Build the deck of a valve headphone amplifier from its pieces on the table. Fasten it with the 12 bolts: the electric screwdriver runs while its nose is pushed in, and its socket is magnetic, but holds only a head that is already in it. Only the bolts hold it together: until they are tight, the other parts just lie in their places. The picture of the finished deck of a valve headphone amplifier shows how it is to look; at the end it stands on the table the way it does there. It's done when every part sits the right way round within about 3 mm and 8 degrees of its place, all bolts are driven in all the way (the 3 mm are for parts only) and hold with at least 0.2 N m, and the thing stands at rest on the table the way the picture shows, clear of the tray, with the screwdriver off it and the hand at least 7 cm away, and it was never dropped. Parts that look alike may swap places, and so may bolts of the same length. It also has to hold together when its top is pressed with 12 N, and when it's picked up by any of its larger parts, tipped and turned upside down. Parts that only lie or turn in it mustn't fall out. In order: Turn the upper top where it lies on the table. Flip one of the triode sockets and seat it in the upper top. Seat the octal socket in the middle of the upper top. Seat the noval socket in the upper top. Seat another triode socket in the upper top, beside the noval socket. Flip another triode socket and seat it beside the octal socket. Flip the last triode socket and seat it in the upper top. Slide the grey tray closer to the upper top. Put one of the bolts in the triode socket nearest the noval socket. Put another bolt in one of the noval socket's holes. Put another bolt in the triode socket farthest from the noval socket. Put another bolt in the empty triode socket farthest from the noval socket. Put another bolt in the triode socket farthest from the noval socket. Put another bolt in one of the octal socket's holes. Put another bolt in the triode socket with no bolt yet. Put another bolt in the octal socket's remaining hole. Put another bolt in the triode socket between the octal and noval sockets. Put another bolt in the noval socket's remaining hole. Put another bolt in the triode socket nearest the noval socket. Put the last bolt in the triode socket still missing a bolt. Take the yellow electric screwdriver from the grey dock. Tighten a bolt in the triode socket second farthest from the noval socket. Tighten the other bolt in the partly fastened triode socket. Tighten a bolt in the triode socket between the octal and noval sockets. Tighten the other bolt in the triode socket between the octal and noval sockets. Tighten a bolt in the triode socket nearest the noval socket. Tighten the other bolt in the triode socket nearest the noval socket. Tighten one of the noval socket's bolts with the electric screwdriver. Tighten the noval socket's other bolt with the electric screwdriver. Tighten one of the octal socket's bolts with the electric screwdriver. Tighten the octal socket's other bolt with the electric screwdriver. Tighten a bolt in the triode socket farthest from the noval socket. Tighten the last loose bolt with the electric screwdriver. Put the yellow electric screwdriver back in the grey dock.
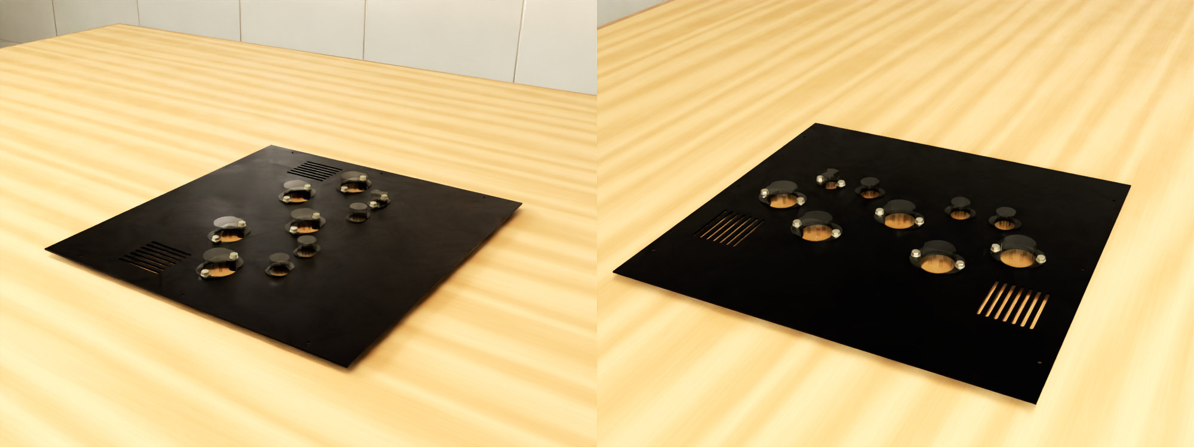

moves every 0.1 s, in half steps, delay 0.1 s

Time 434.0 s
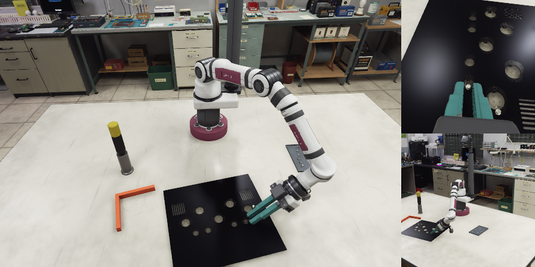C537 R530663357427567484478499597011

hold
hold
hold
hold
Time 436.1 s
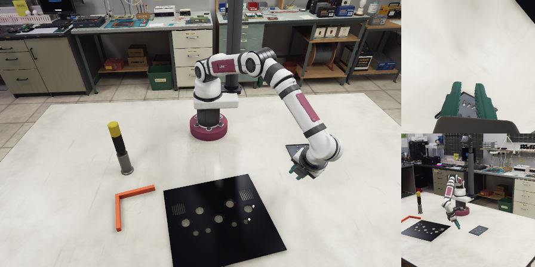C537 R574652393508587549431469565018

R580516568533496433500
R578520566530500437500
R569526557525502446500
R550534541516502463500
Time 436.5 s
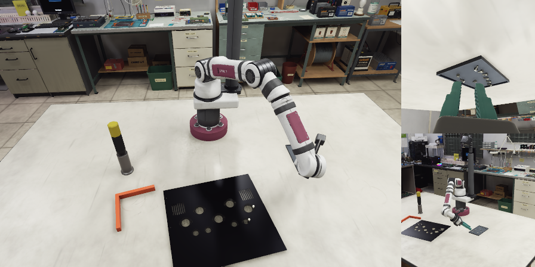C537 R590655407539563568418490557018

R528532523508502481500
R513520511
hold
hold
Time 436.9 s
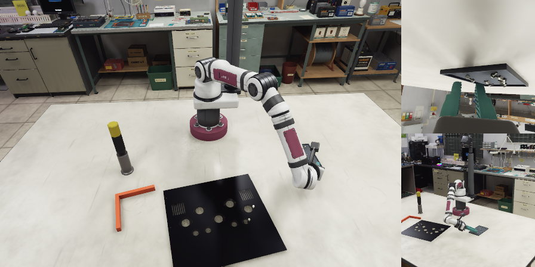C537 R597661413549550572418499557018

hold
hold
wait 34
R500502500500500498493
R504506504500498498500
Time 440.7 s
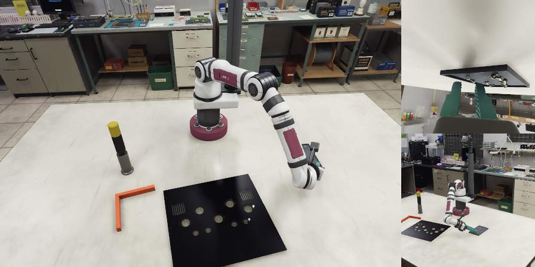C537 R597661413549550571418499557018

R507510509
R509512511500498500500
R507510509
R505508507
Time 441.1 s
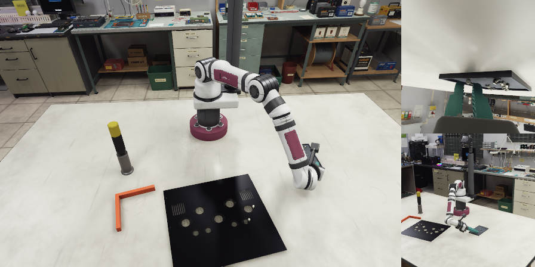C537 R598663415548550572417500556011

R502506504
R500504502
R500502500
R500502500500500502489
hold
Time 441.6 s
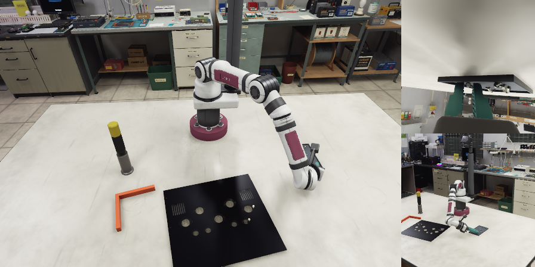C537 R599664415549550572417500556011

R500502500498500500500
hold
hold
hold
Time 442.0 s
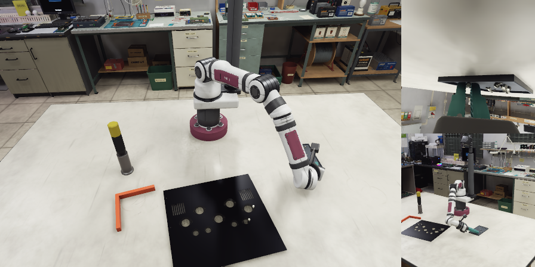C537 R599664415548550572417500556006

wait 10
R500488500
R498468500
R477458490493496493500
R444460475482488482500
R417468462472482473500
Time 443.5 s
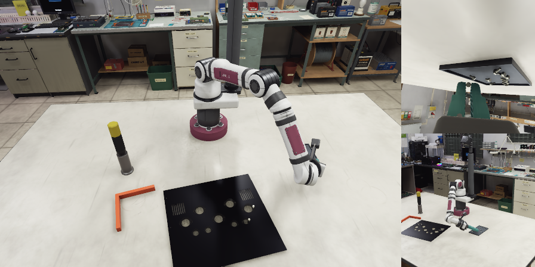C537 R597659415549551571417503556006

R406476455467478469500
R402482452463476468500
R400484452459476468500
R400486452457474470500
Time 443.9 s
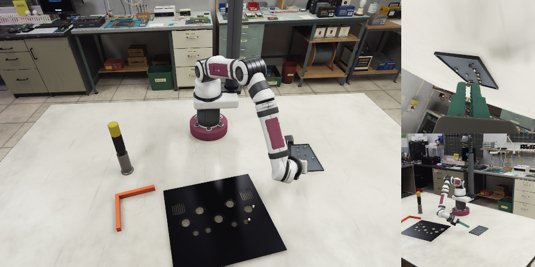C537 R579653406552556565415532541006

R400488450454472472500
R398490450454470474500
R398492450452470475500
R398494450450468477500
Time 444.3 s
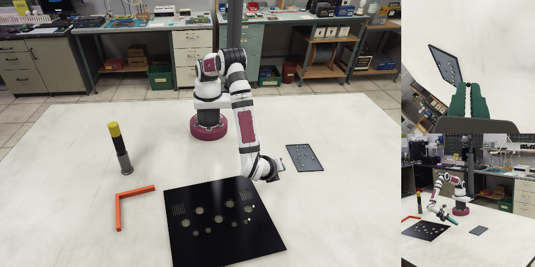C537 R559651396554564555420558512006

R398496452450466479500
R398496452449464483500
R398498452449462485500
R396500452449458487500
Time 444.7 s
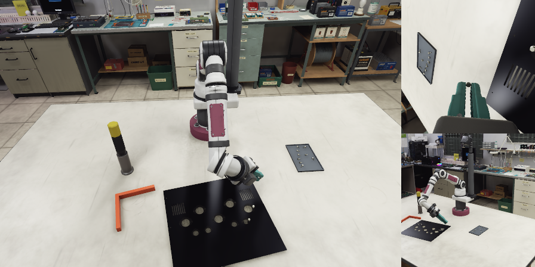C537 R538650386554573543431567472006

R396502452449456491500
R396506450450454495500
R398510448452452497500
R396512448452450499500
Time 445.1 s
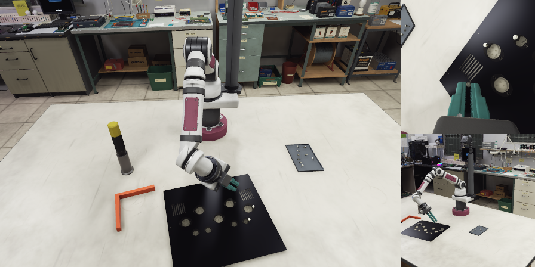C537 R518650376549582531451555433006

R396514450454450502500
R396514452455448504500
R396516452457444506500
R402518452459444510500
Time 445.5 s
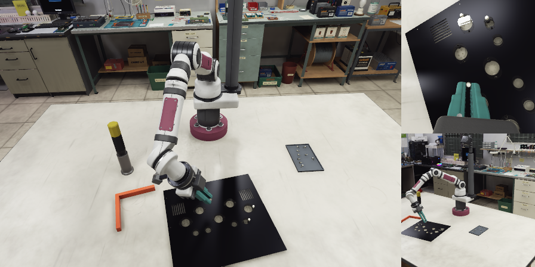C537 R497652366541589519480529406006

R408522455463446511500
R425528465471456511500
R450534475479470508500
R473528485487484505500
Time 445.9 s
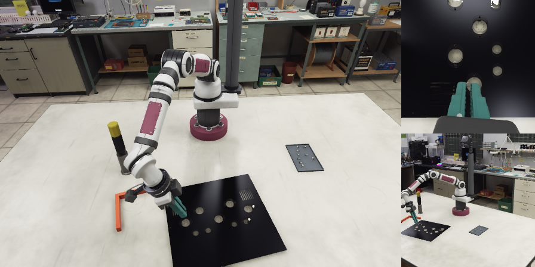C537 R479656358530595509515505401006

R491514493
hold
hold
hold
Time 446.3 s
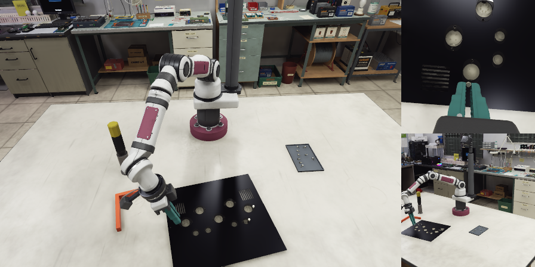C537 R476660356528596506522500402006

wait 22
R500502500
R500508498
R500512496
R500512496
R500510496
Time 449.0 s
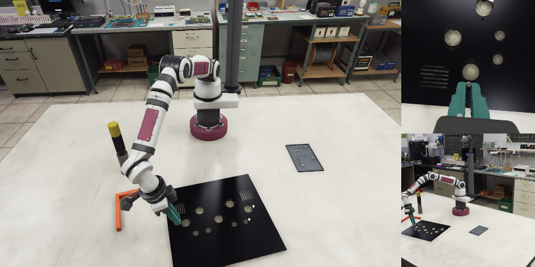C537 R476661355528596506522500402006

R502506498
R502504498
R500502498
R500502500500498500500
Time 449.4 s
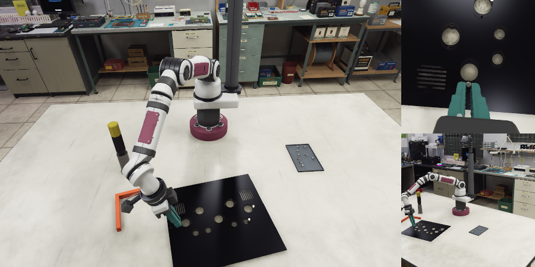C537 R476663355528596506522500402006

hold
R500500502
hold
hold
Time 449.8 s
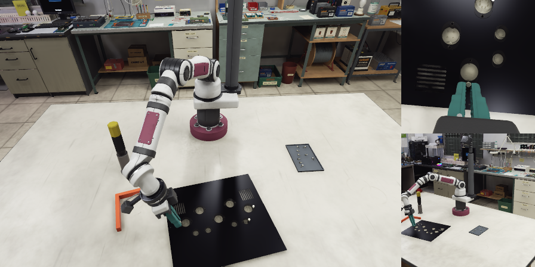C537 R476663355527596506522500403006

R500504500
hold
hold
hold
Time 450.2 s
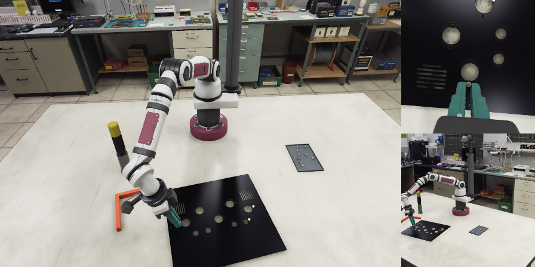C537 R476664355528596506522500403006

hold
hold
hold
R500500500500500500514
R500500500500500500505
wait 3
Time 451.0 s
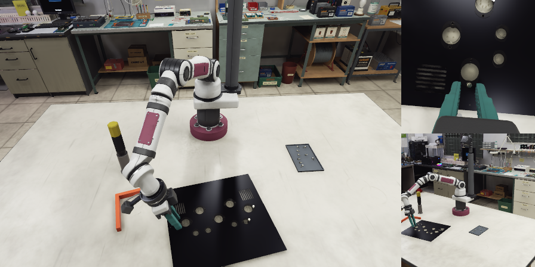C537 R476664355528596506522500403014

hold
hold
hold
hold
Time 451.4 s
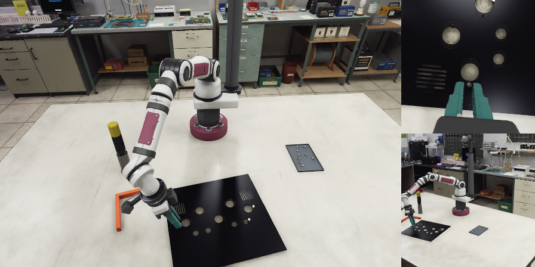C537 R476664355528596506522500403011

hold
hold
hold
hold
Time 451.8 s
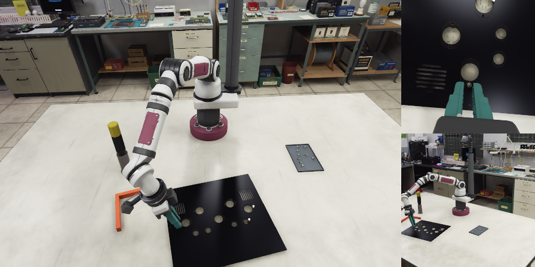C537 R476664355528596506522500403011

hold
hold
hold
hold
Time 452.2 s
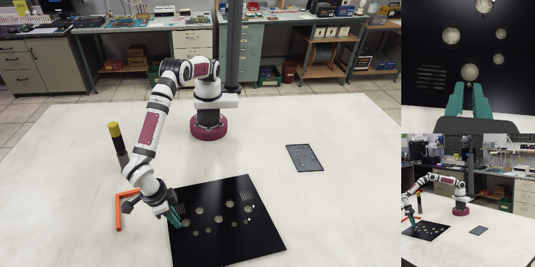C537 R476664355528596506522500403011

hold
hold
hold
hold
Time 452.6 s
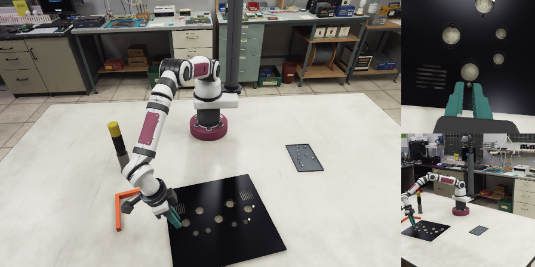C537 R476664355528596506522500403011

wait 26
R502488500
R502470498500502500507
R519462510507514495500
R548464527517534488500
R570472543526550482500
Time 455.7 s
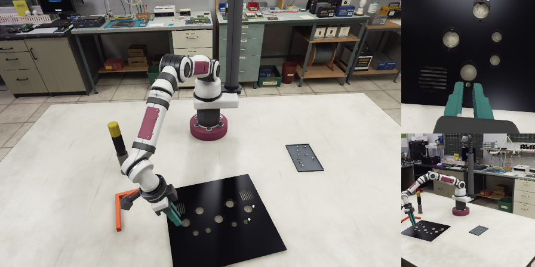C537 R477659355529596506519501402018

R579478552530558481500
R585480556534560481500
R587482555538558482500
R589486555542556482500
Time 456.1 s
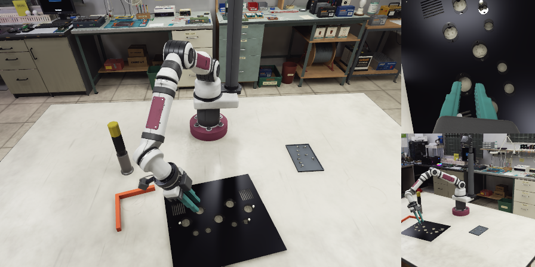C537 R492654365543590510482519404018

R587488555544556484500
R587490555546554486500
R585490552548552486500
R583492552549550489500
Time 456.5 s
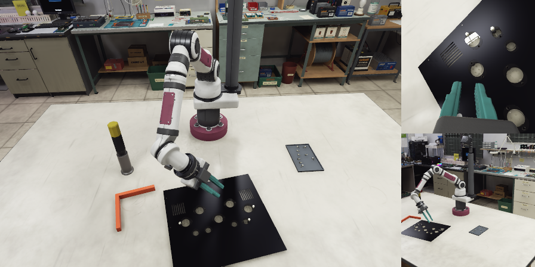C537 R510651376557581515451548427018

R585490552551550491500
R585492552553548493500
R582496550555546493500
R584500550557542495500
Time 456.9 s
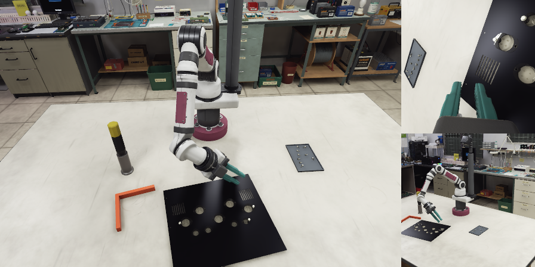C537 R527650387568571519436570468018

R587500555560542498500
R591502557560540502500
R595504557562538504500
R595508557562534506500
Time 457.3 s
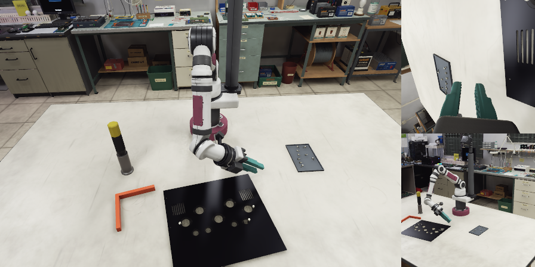C537 R545650397575562525434573518018

R595510559561532510500
R595512559559530514500
R595510559557528515500
R593512557555526515500
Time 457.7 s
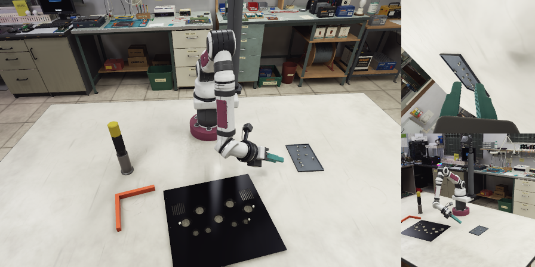C537 R565651409577555532438551559018

R591514557553524517500
R587518555549524517500
R583524552545522516500
R568530541533516513500
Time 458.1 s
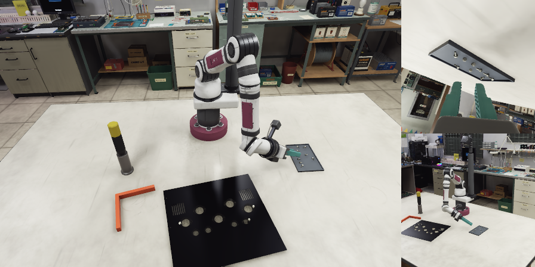C537 R583654420576552539446518582018

R548534527519510508500
R525528516510506503500
R509516507
hold
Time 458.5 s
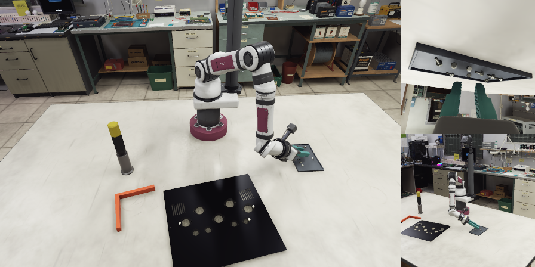C537 R594660427576550541452500588018

hold
hold
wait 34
R502500500500500500493
R506504503
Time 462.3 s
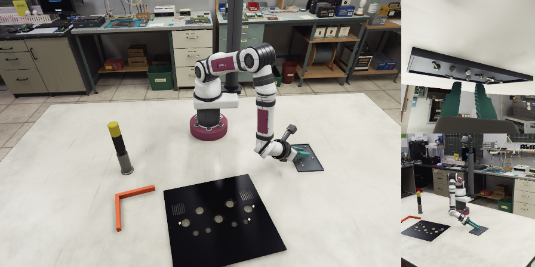C537 R594661427576550541453500588018

R510510505
R512512505
R512510505
R508510505
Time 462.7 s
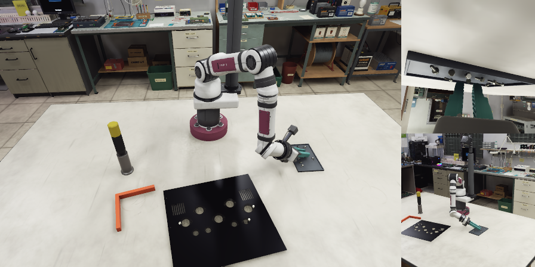C537 R596662428576550541453500588011

R504508502500502500500
R502506500
hold
hold
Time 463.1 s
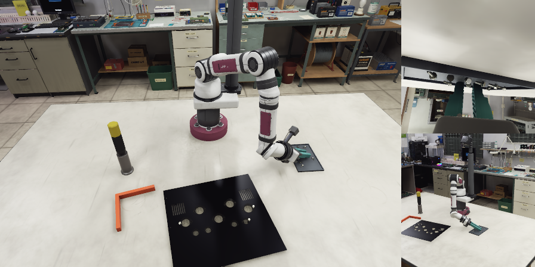C537 R597664428577549541453500588011

R500504502498500502489
hold
hold
hold
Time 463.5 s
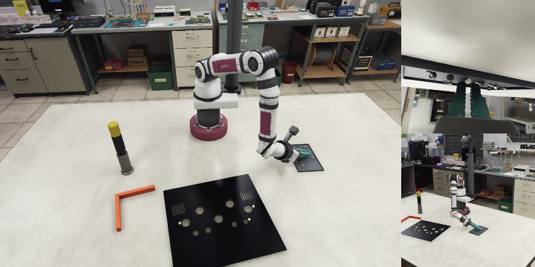C537 R597664428577550540453500589006

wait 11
R500498500
R498478500
R489460493494496497500
R458460478479488492500
R429470461461478484500
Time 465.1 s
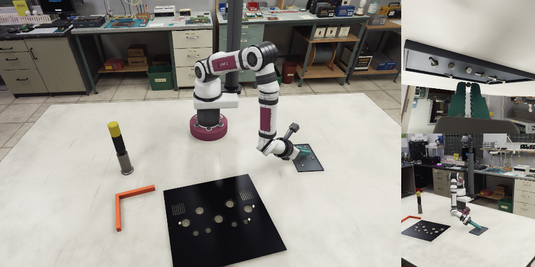C537 R596660428576551540453502588006

R410474451450472481500
R404478449445468483500
R403482447441466484500
R405488447439466484500
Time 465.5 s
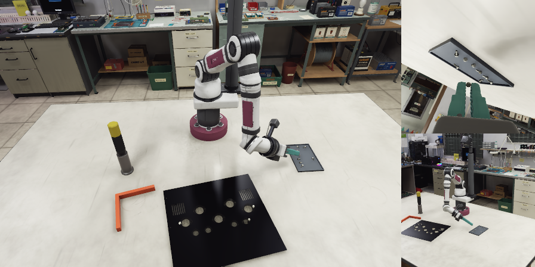C537 R579654419576554536441535573006

R407490445439464486500
R409490445439462490500
R409492445438460492500
R409492445438460494500
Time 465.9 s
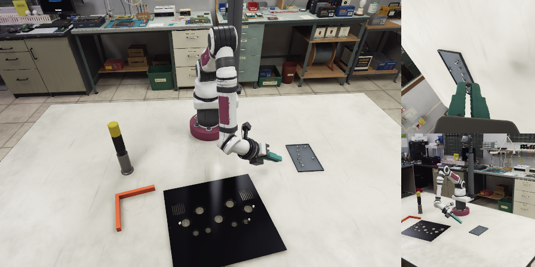C537 R560651408574560530433565536006

R407494447440458498500
R408496449442456500500
R412498451443452503500
R416498452445452505500
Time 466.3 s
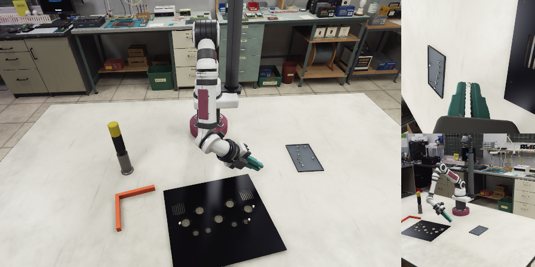C537 R541650397569569523432572486006

R414500452445450507500
R414504450449448507500
R412510449451444509500
R412512451453444512500
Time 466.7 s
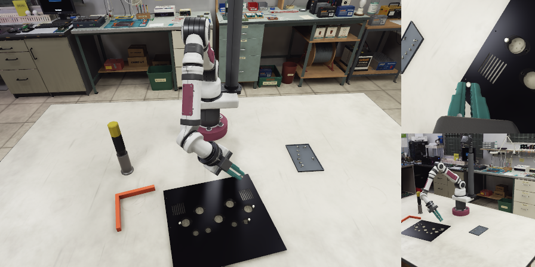C537 R524650387559579517444556439006

R414514452454442514500
R414514452458440516500
R416516452462440516500
R416516452464438517500
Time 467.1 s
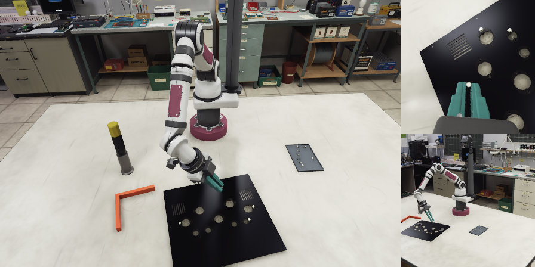C537 R507652377546588513472528408006

R420520452468438517500
R428524455472444517500
R447532467479460514500
R468532481487476509500
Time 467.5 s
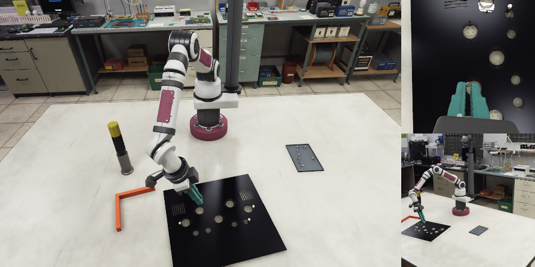C537 R491656368532594509512506401006

R485520491
R494508495498496502500
hold
hold
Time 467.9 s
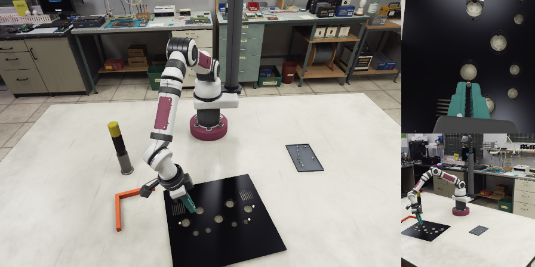C537 R487660365527596507522501402006

hold
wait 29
R500504500
R500510500
R500512500
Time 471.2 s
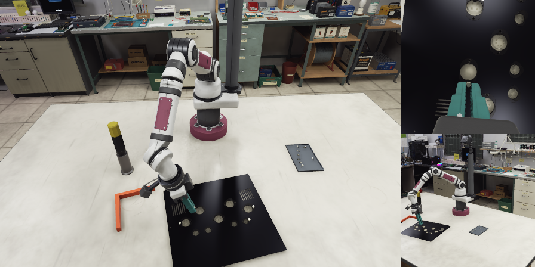C537 R487661365527596507522501403006

R500512500
R500508500
R500506500
hold
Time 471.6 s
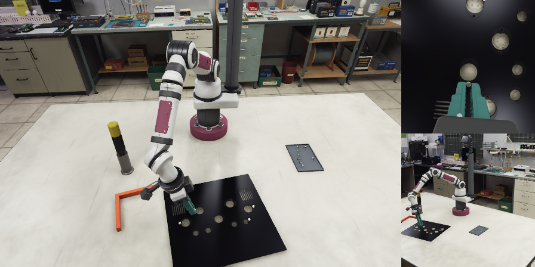C537 R487663365527596507522501403006

R498502500
hold
R498504502
hold
